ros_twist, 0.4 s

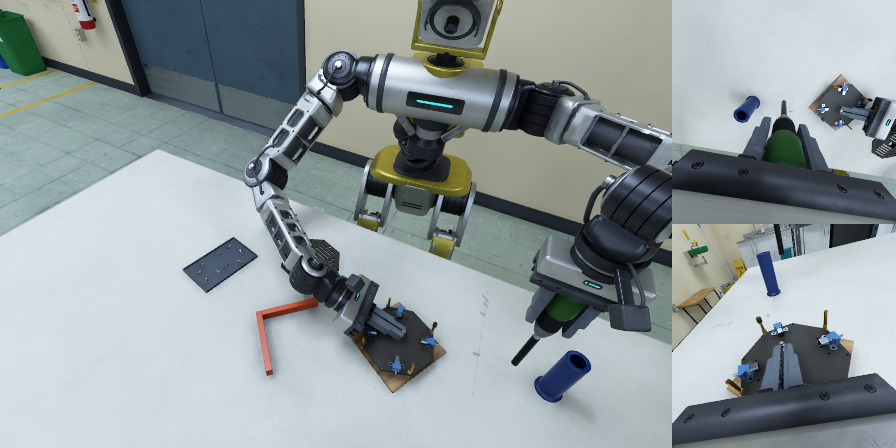R 465 43 36, 6 93 -37, 100 -6 1, 3. L 504 234 242, 0 -1 -100, -17 -99 1, 36. Base. Camera 856 24 658, -70 -21 -68, -32 95 4

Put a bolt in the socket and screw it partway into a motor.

right_twist: {linear: {x: 0.000, y: 0.000, z: 0.000}, angular: {x: 0.00, y: 0.00, z: 0.00}}
right_gripper: {position: 0.005}
left_twist: {linear: {x: -0.009, y: -0.038, z: -0.013}, angular: {x: 0.00, y: 0.00, z: 0.00}}
left_gripper: {position: 0.026}
cmd_vel: {linear: {x: 0.000, y: 0.000}, angular: {z: 0.000}}
